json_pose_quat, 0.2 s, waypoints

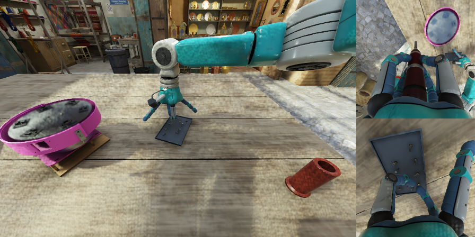R 501 -127 38, 0 0 -100, 100 -9 0, 6, tips 0 -10 111, 95 0 110, 0 10 111, -96 0 108. L 371 272 410, 0 0 -100, 100 0 0, 23, tips 0 19 122, 20 0 123, 0 -17 122, -16 0 123. Base. Head -20 38. Camera 158 -29 313, 74 -27 -62, -34 -94 0
{"right": {"position": [0.501, -0.127, 0.038], "rotation": [0.000, -0.737, -0.676, 0.002], "gripper": 0.006, "thumb": [0.000, -0.010, 0.111], "index": [0.095, 0.000, 0.110], "middle": [0.000, 0.010, 0.111], "ring": [-0.096, 0.000, 0.108]}, "left": {"position": [0.371, 0.272, 0.410], "rotation": [0.002, 0.706, 0.708, -0.001], "gripper": 0.023, "thumb": [0.000, 0.019, 0.122], "index": [0.020, 0.000, 0.123], "middle": [0.000, -0.017, 0.122], "ring": [-0.016, 0.000, 0.123]}, "base": [0.000, 0.000, 0.000], "head": [-0.350, 0.668]}

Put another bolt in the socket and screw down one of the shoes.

{"right": {"position": [0.502, -0.126, 0.035], "index": [0.096, 0.000, 0.109], "middle": [0.000, 0.009, 0.111], "ring": [-0.095, 0.000, 0.109]}, "left": {"position": [0.371, 0.272, 0.411], "gripper": 0.008, "thumb": [0.002, -0.006, 0.106], "index": [-0.016, 0.009, 0.096], "middle": [0.010, 0.007, 0.107], "ring": [0.011, 0.010, 0.104]}, "head": [-0.348, 0.668]}
